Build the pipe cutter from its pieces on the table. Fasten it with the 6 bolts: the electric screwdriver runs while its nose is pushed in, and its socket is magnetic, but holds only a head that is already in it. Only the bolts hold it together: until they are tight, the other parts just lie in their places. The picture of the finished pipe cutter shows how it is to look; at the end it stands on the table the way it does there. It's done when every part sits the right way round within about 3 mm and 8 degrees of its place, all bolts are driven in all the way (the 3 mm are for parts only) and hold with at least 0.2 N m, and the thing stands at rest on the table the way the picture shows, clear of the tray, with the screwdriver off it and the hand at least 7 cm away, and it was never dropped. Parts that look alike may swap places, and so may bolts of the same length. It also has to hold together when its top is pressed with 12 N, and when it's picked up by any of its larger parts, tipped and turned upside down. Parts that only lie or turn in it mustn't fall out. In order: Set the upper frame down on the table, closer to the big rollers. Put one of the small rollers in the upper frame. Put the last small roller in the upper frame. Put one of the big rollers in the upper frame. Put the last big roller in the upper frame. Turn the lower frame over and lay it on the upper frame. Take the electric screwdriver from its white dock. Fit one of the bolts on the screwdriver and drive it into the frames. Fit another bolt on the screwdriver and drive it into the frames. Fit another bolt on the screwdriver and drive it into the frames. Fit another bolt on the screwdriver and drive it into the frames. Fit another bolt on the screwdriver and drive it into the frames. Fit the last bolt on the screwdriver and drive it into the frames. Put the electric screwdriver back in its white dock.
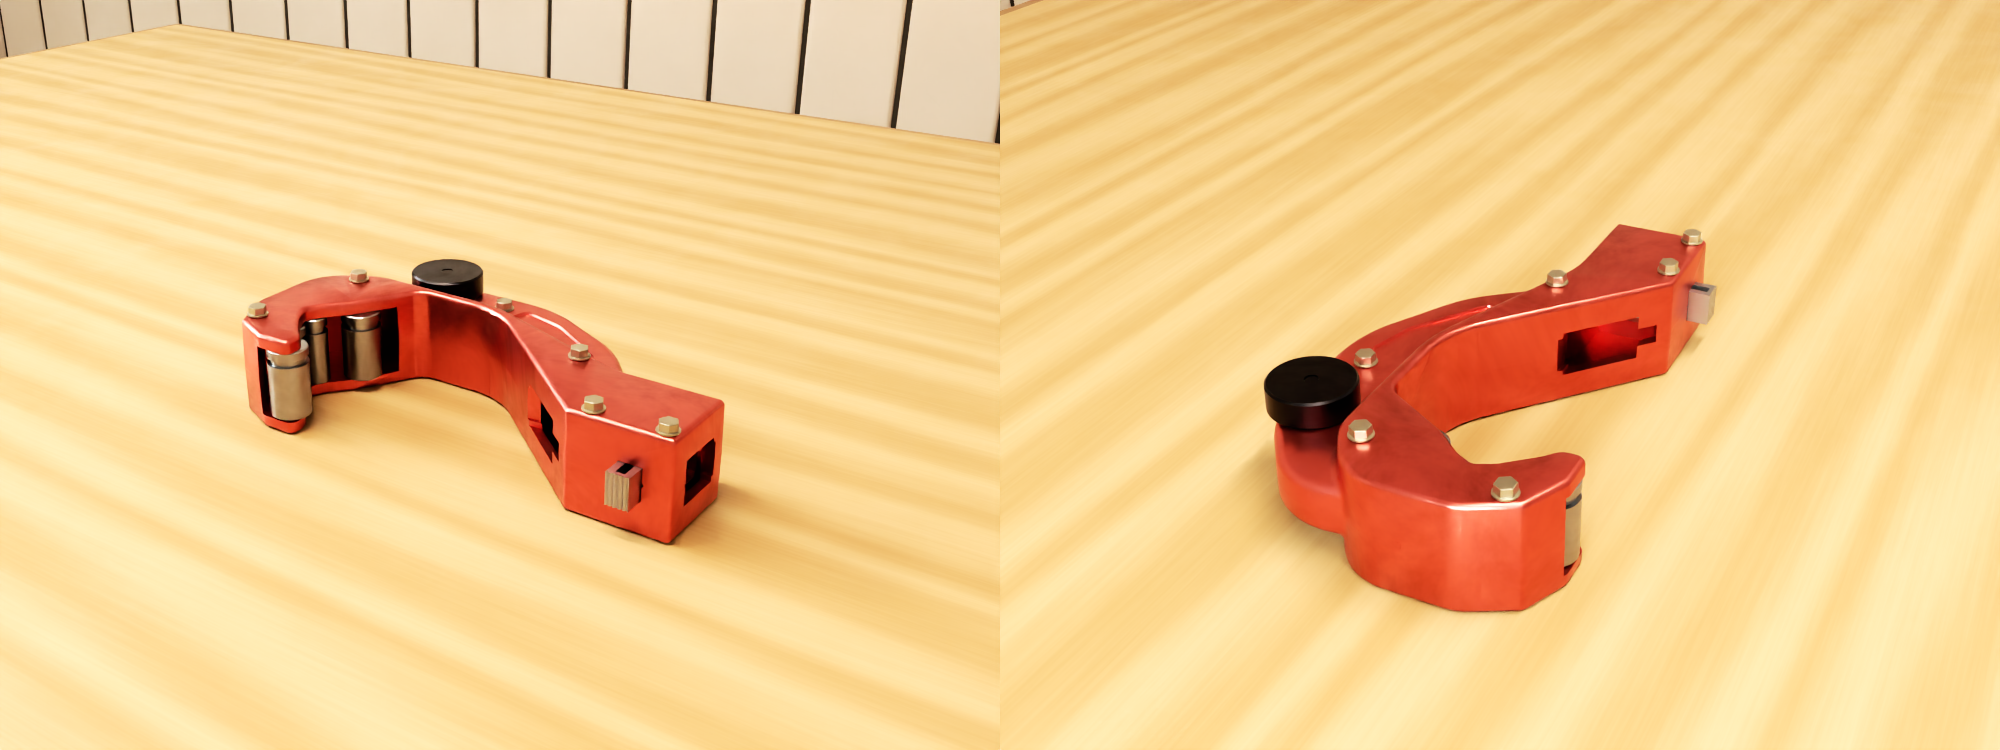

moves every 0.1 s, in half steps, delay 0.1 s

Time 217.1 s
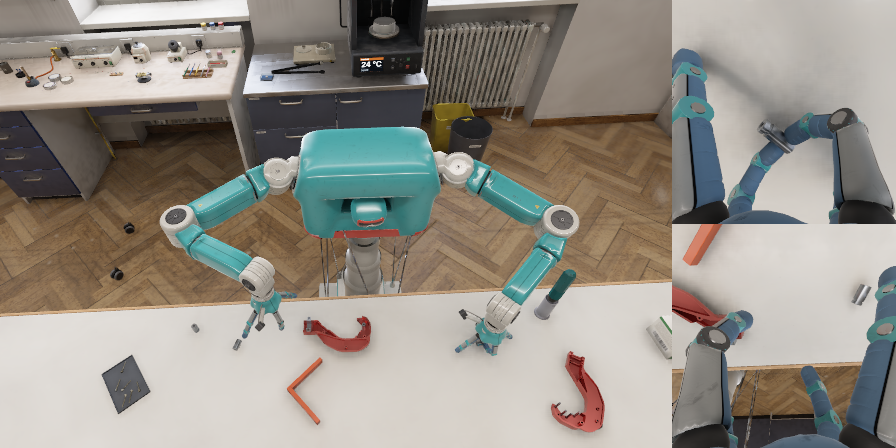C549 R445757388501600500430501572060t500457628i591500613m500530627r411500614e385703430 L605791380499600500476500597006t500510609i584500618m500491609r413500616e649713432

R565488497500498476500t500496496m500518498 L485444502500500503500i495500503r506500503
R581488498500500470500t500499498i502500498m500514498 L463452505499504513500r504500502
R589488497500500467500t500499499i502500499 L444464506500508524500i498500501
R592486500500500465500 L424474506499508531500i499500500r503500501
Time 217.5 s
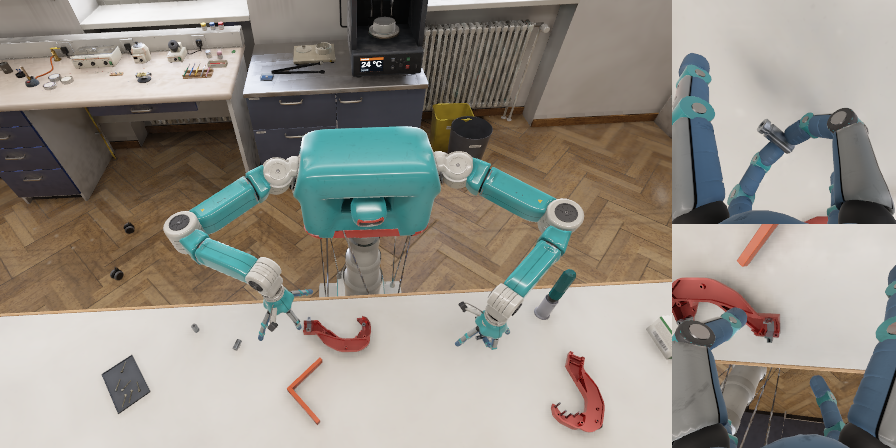C549 R459755387518598500431513571083t500451623i595500609m500547624r404500609e388707426 L600781381495600500477499597006t500510609i580500620m500491609r420500620e650707432

R594484501500500465500t500501500m500499500 L413482507497510536500i499500500
R595482500500498465500t500513499i497500502m500484499r501500500 L407484507497510536500i498500501r503500501
R595482497498498466500t500523497i495500504m500468495r503500503 L407482507497508536500i497500501r502500501
R590486496500500467500t500532492i495500504m500457486r505500504 L410482507495508536500r502500501
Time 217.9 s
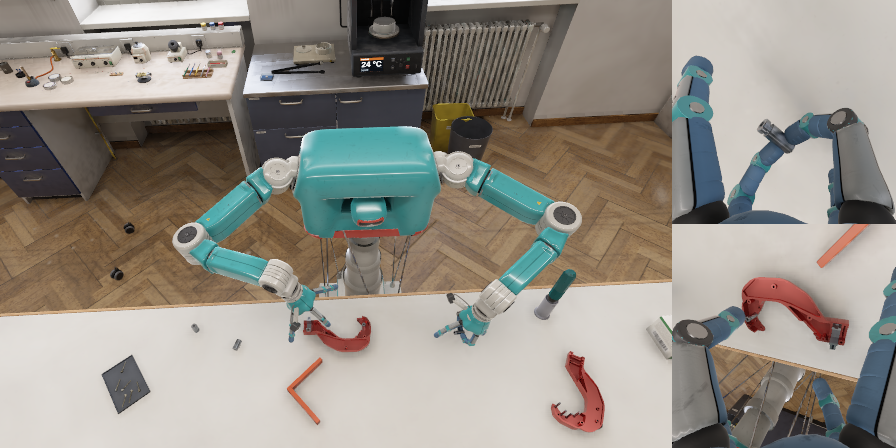C549 R480752386543590500436530571085t500451623i596500608m500549623r405500609e394714421 L582777382471596500485496599006t500510609i579500621m500491609r423500621e648711431

R589488497501500466500t500533488i495500504m500458480r505500504 L411482508495510536500
R590486496500500465500t500494503i503500497m500512504r497500497 L410484510495510536500i499500500
R592486494500500465500t500488506m500520510 L411484508493508534500
R592490497498500466500t500485507i505500496r495500496 L421486509494506530500
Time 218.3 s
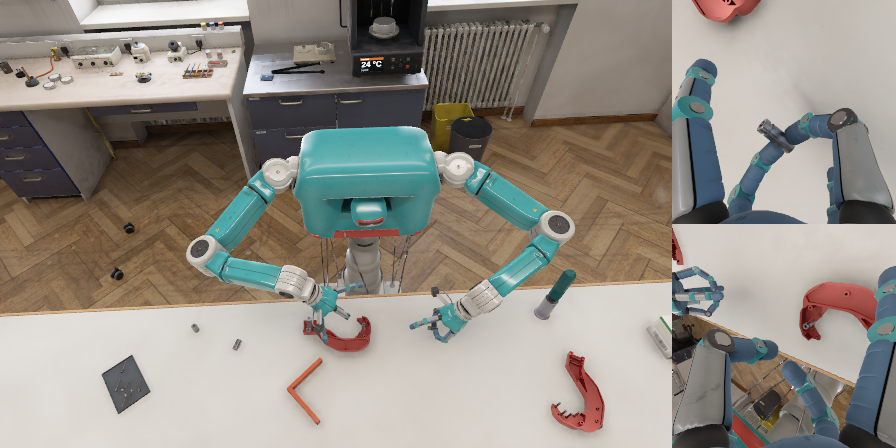C549 R501750385564577501446545571011t500483616i591500612m500508611r409500613e403722417 L561774383447585499493496600005t500510609i576500622m500491609r425500622e645717429

R586498500499500469500i502500499 L432488509496506526500
R578512503499500480500t500501500 L449490508495504520500
R568526505500500492500i500500501 L468492506498502514500
R560532506t500499500 L486494504
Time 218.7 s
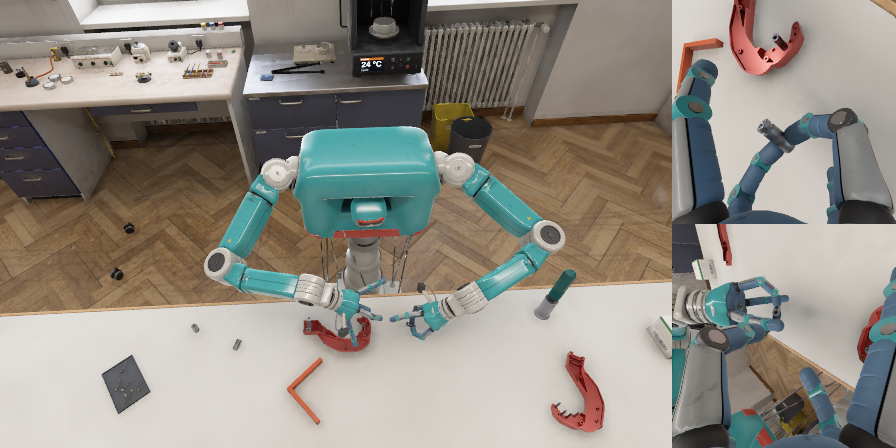C549 R520750385579561501456556570049t500469623i597500608m500531623r403500608e413732414 L546771385431573499497499600005t500510609i575500622m500491609r425500622e641725427

R551534503t500499500
R538526502i501500499 L499496501499500501500
R527516503
R513508504 L501496501
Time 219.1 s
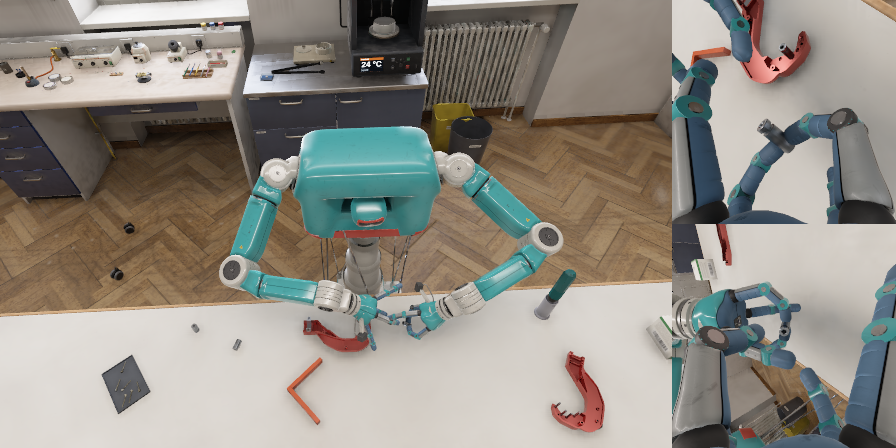C549 R531757385580561501457556570050t500468623i595500610m500531623r404500609e423737412 L544771385429570499498499600005t500510609i575500622m500491609r425500622e640726427

hold
hold
hold
hold
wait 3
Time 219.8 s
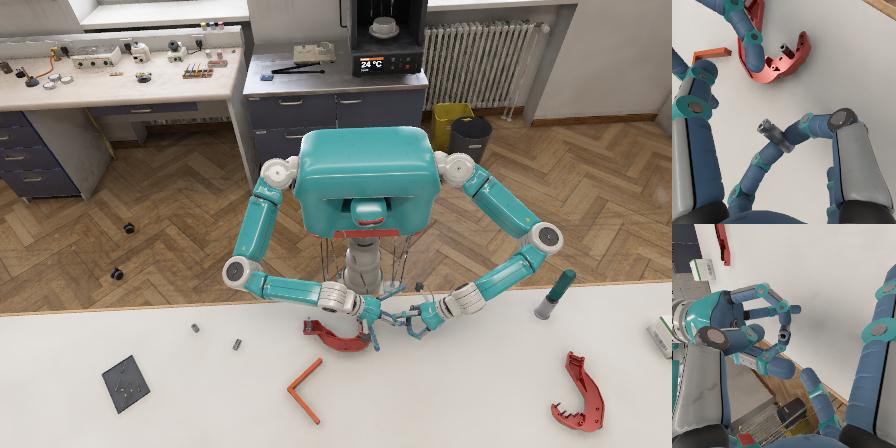C549 R533759385580561501457556570050t500468623i595500610m500531623r404500609e424737412 L544771385429570499498499600005t500510609i575500622m500491609r425500622e640726428

hold
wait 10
R507500501
R516506501
R521512500
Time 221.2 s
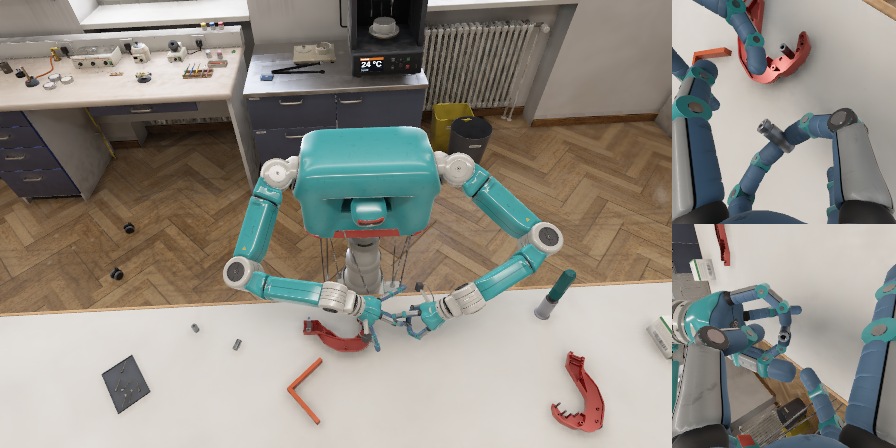C549 R534759385580561501457556570050t500468623i595500610m500531623r404500609e425738412 L544771385429570499498499600005t500510609i575500622m500491609r425500622e640726428

R523516502
R521514503
R519512503
R517508502
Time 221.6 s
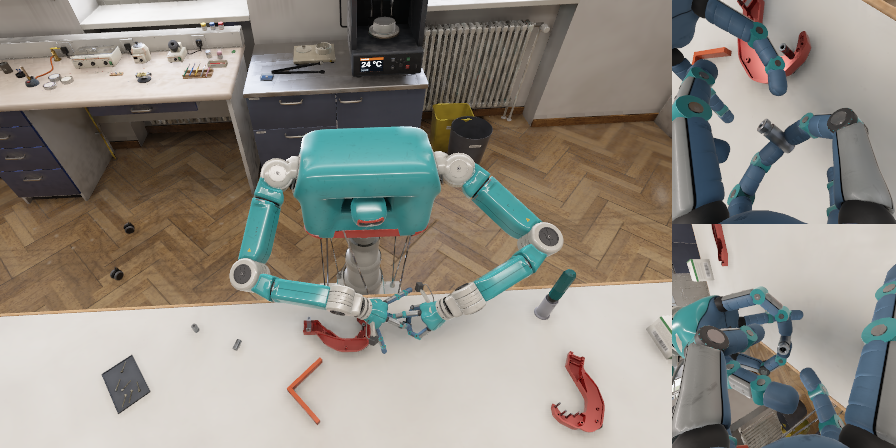C549 R538763385580561501457556570050t500468623i595500610m500531623r404500609e429739412 L544771385429570499498499600005t500510609i575500622m500491609r425500622e640726428

R516508501
R510504501
hold
hold
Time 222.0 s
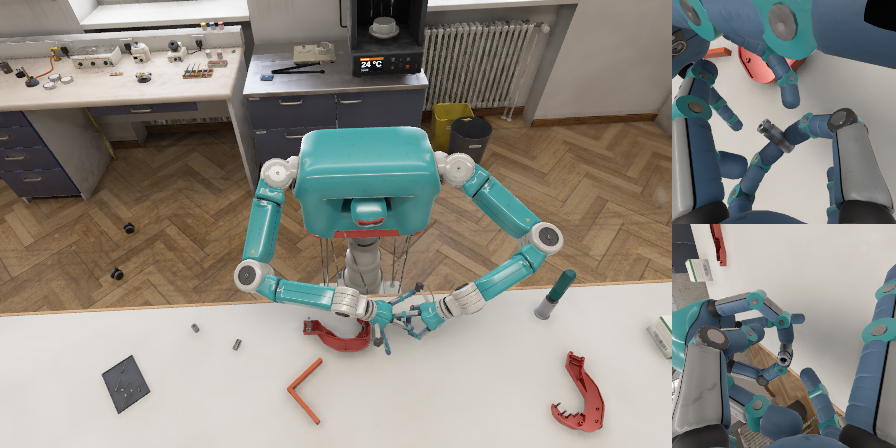C549 R541765385580561501457556570050t500468623i595500610m500531623r404500609e432740412 L544771385429570499498499600005t500510609i575500622m500491609r425500622e640726428

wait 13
Rt500504500m500496500
Rt500505500
Rm500495500
Rt500505500m500495500
Rt500505500m500495500
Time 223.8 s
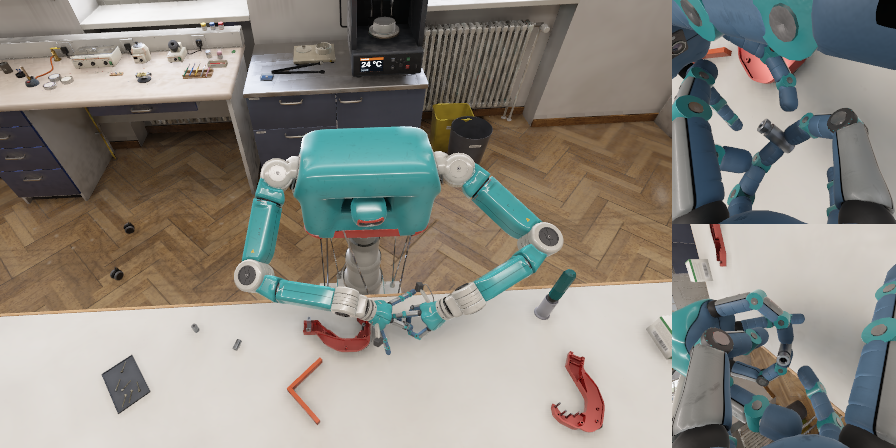C549 R541765385580561501457556570041t500473623i595500610m500527623r404500609e432740412 L544771385429570499498499600005t500510609i575500622m500491609r425500622e640726428

Rm500495500
Rt500505500m500495500
Rt500504500m500495500
Rt500504500m500495500
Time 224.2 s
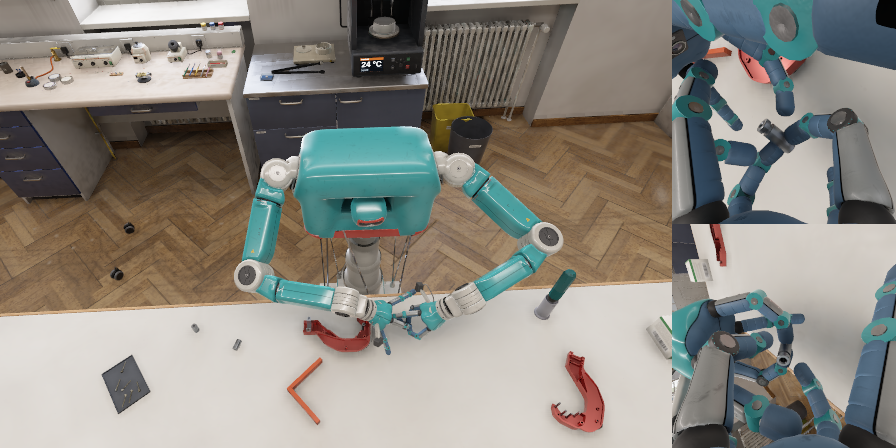C549 R541765385580561501457556570030t500479623i595500610m500522623r404500609e432740412 L544771385429570499498499600005t500510609i575500622m500491609r425500622e640726428

Rt500505500m500495500
Rm500495500
Rt500505500m500495500
Rt500505500m500495500
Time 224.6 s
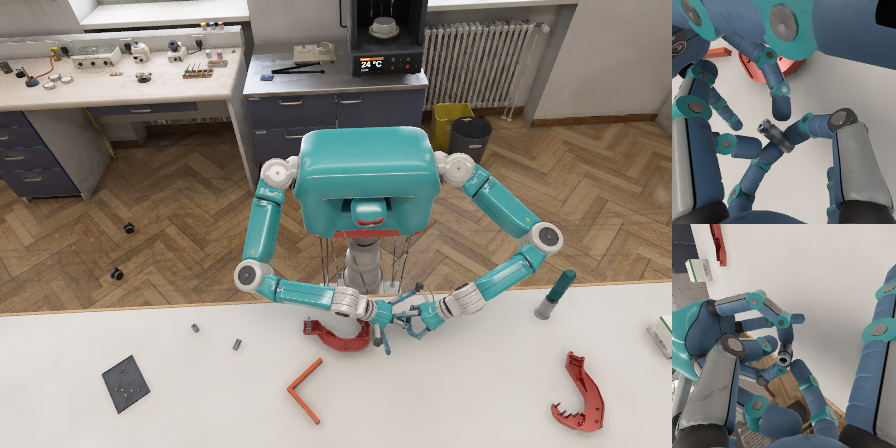C549 R541765385580561501457556570019t500484623i595500610m500516623r404500609e432740412 L544771385429570499498499600005t500510609i575500622m500491609r425500622e640726428

Rt500505500m500495500
Rt500505500m500495500
Rt500505500m500495500
Rt500501500m500498499
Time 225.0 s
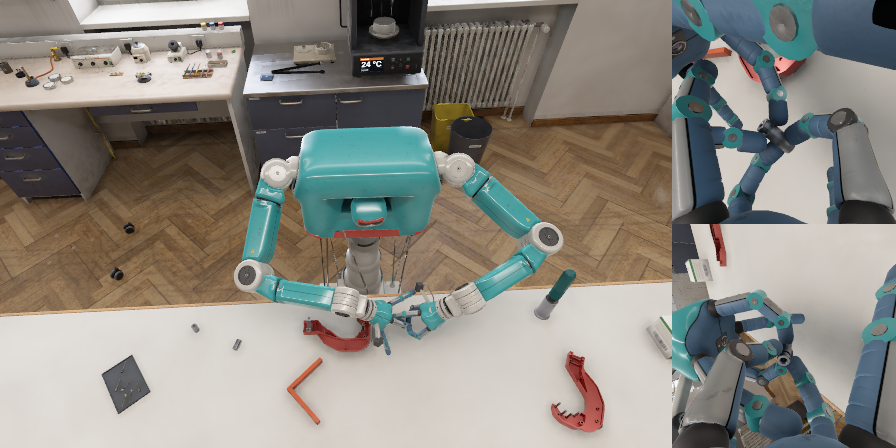C549 R541765385580561501457556570010t500489623i595500610m500512624r404500609e432740412 L544771385429570499498499600005t500510609i575500622m500491609r425500622e640726428

Rt500504497i500500499m500492495r501500501
Rt500505496i497500502m500491494r504500504
Rt500507497i496500503m500491496r506500505
Ri497500503r506500505
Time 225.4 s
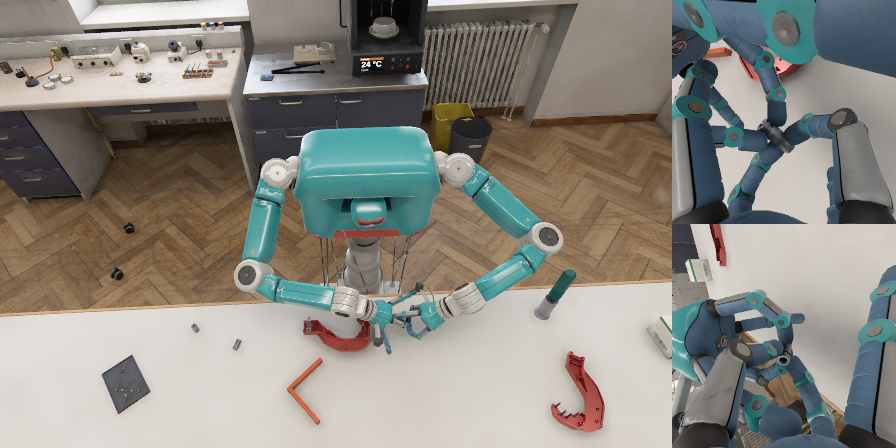C549 R541765385580561501457556570008t500489623i591500613m500511623r406500610e432740412 L544771385429570499498499600005t500510609i575500622m500491609r425500622e640726428

Ri499500501r505500504
Rr504500503
Rt500505497i499500500
hold
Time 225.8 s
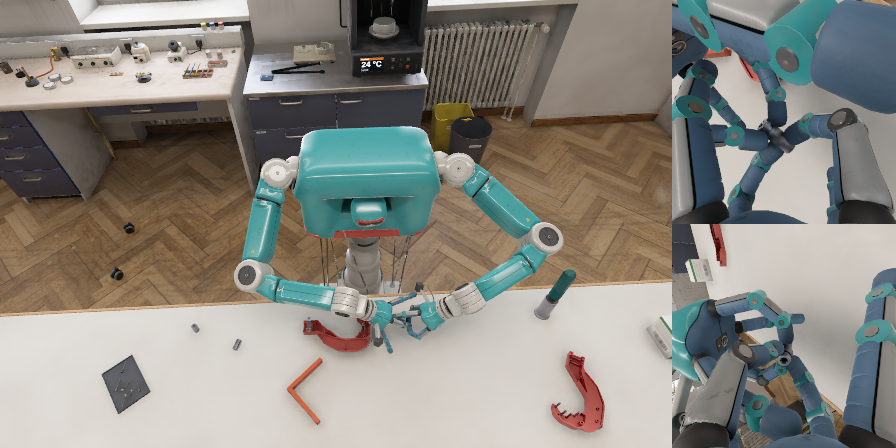C549 R541765385580561501457556570008t500490623i589500615m500511624r411500615e432740412 L544771385429570499498499600005t500510609i575500622m500491609r425500622e640726428

Rr502500501
Ri496500503
Ri494500503r502500501
Rt500506497i495500503r503500502
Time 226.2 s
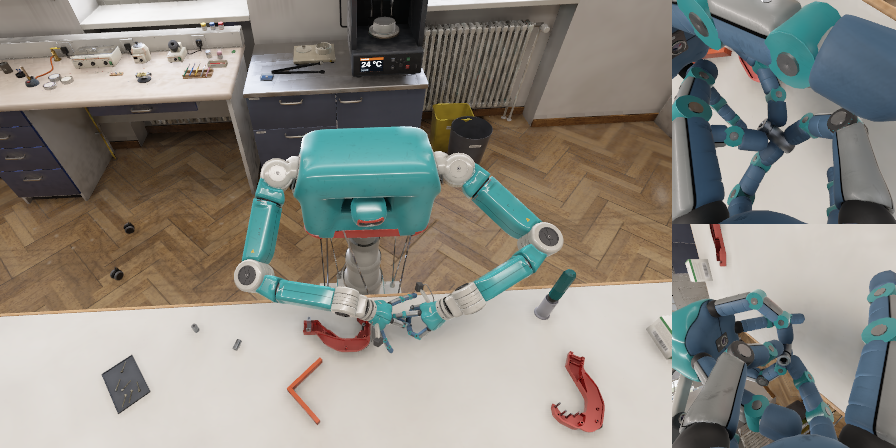C549 R541765385580561501457556570008t500490623i586500616m500511623r414500616e432740412 L544771385429570499498499600005t500510609i575500622m500491609r425500622e640726428

Ri498500501r504500502
Ri499500501
hold
Rr501500501
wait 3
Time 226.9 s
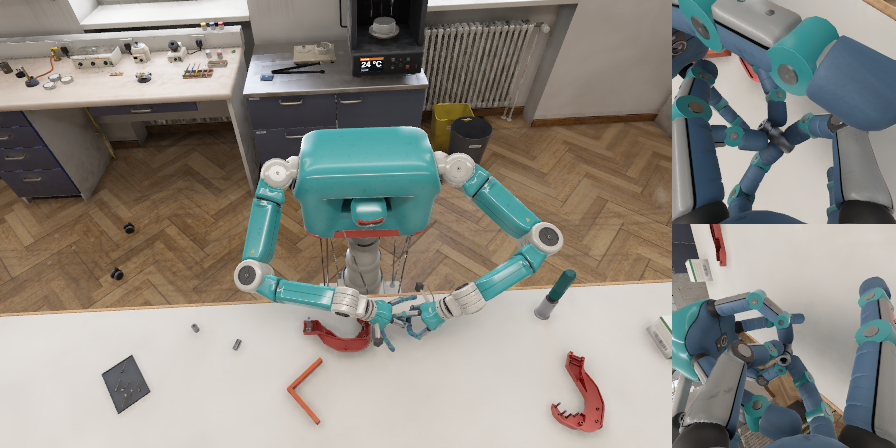C549 R541765385580561501457556570008t500490623i581500619m500511623r418500619e432740412 L544771385429570499498499600005t500510609i575500622m500491609r425500622e640726428

hold
Rr500500499
hold
hold
Rr499500500
hold
Rr501500501
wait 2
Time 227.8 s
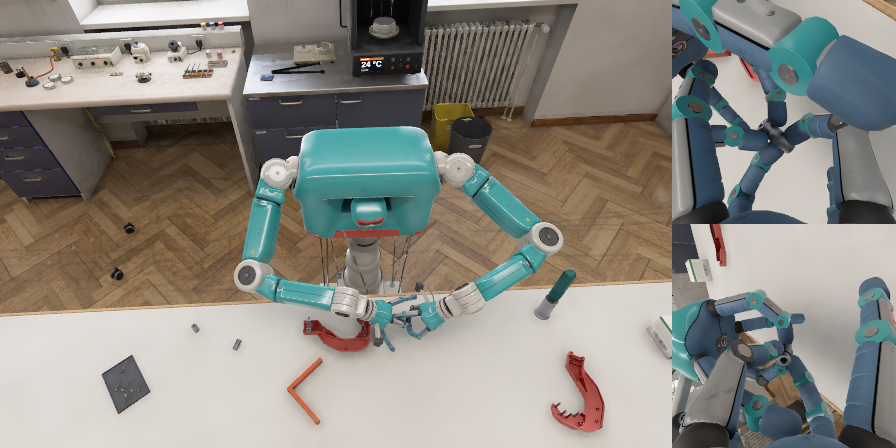C549 R541765385580561501457556570008t500490623i581500619m500511623r419500619e432740412 L544771385429570499498499600005t500510609i575500622m500491609r425500622e640726428

Lt500493495m500511493
Lt500499500m500502500
Lt500501500m500499500
Lt500503499m500498499
Lt500504499m500497499
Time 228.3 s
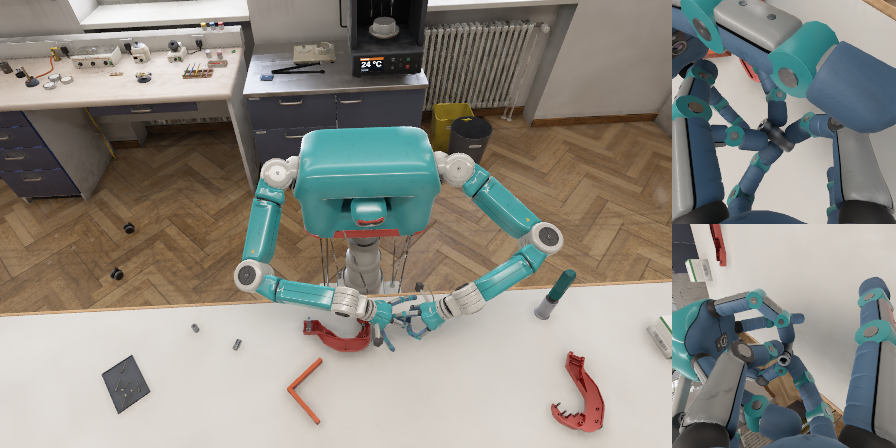C549 R541765385579561501457556570008t500490623i581500619m500511623r419500619e432740412 L544771385429570499498499600008t500511610i575500622m500489611r425500622e640726428

Lt500507500i505500498m500494499r495500498
Lt500506501i511500494m500493501r488500494
Li515500492r488500493
Lt500502501i514500491r489500493
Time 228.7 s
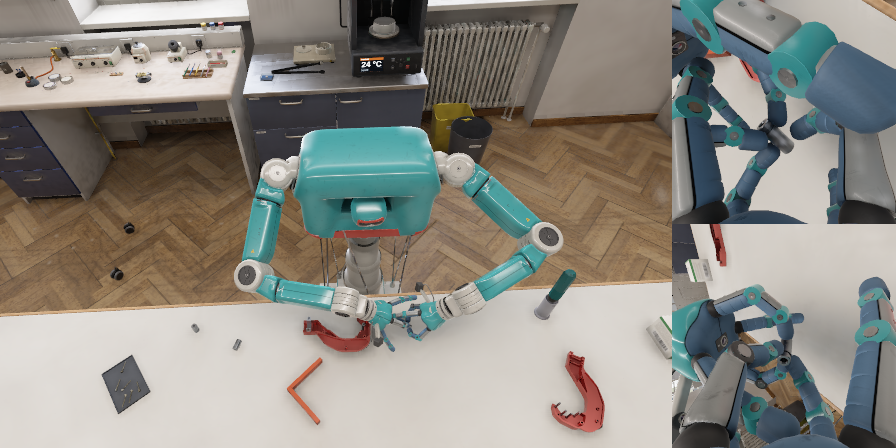C549 R541765385580561501457556570008t500490623i581500619m500511624r419500619e432740412 L544771385429570499498499600020t500517610i579500620m500484609r420500620e640726428

Li511500492r491500494
L501498501t500500501i503500498m500499501r491500493
L506502503i504500496
L513506504i504500496
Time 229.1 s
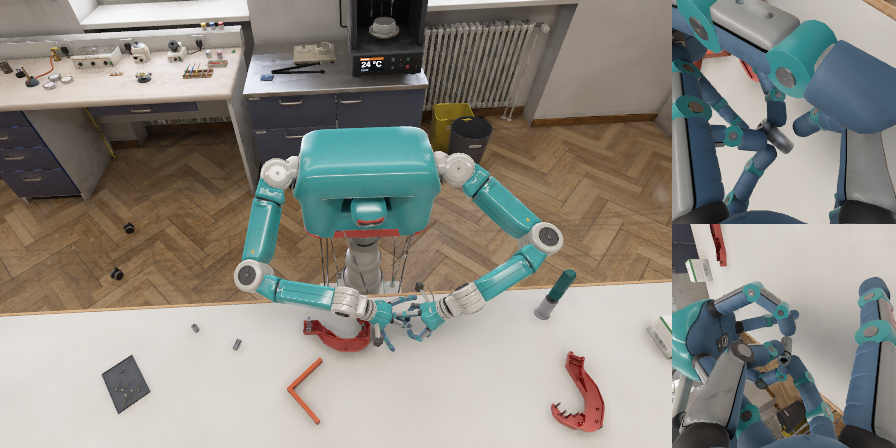C549 R541765385580561501457556570008t500490623i581500619m500511624r419500619e432740412 L544771385429570499498499600024t500519611i591500613m500481611r407500612e640726428

L517504502i505500496r497500497e509492508
L523492502r497500497
L531478501r497500497
L540468504
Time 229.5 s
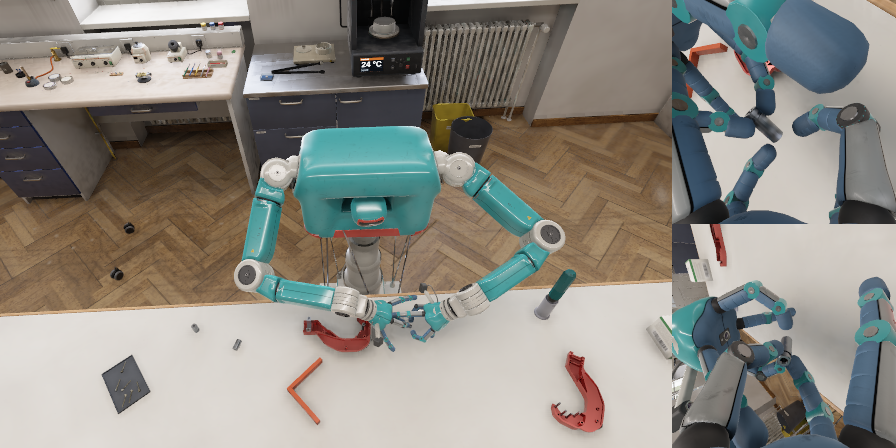C549 R541765385580561501457556570008t500490623i581500619m500511624r419500619e432740412 L548772385429570499498499600024t500519611i596500609m500481611r406500611e642725430

L544462502
L540464501
L530474503
L519484503
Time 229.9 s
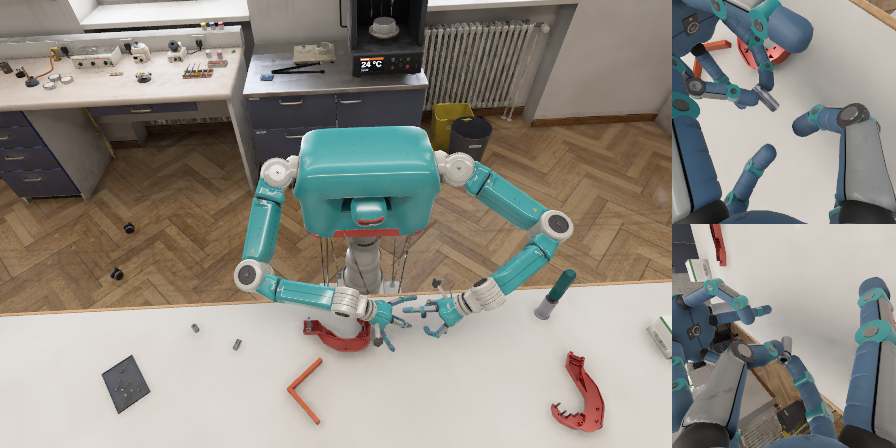C549 R541765385580561501457556570008t500490623i581500619m500511624r419500619e432740412 L556765385429570499498499600024t500519611i597500608m500481611r406500611e648720434

L509490502
hold
hold
hold
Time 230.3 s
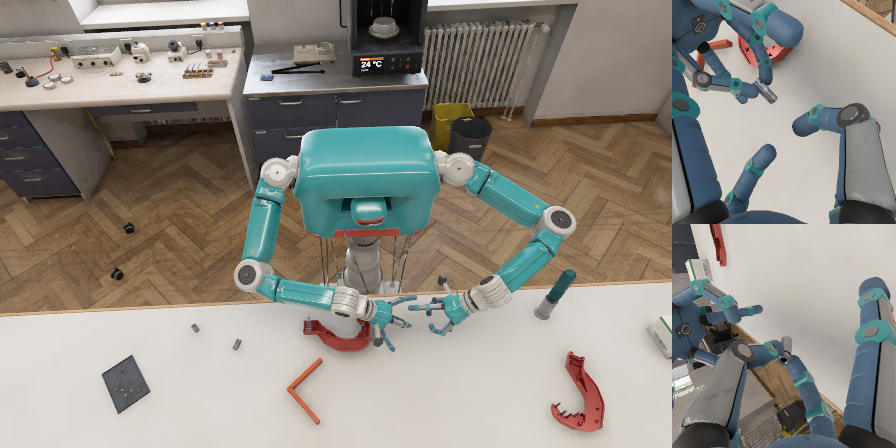C549 R541765385580561501457556570008t500490623i581500619m500511624r419500619e432740412 L559764385429570499498499600024t500519611i597500608m500481611r406500611e649718435

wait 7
R496494502 L504494501
R485486502 L513488501
R472484507495496506500 L526482502500500494500
R464488513485488519500 L538480505499500480500
R461496516478480534500 L550480508501500466500
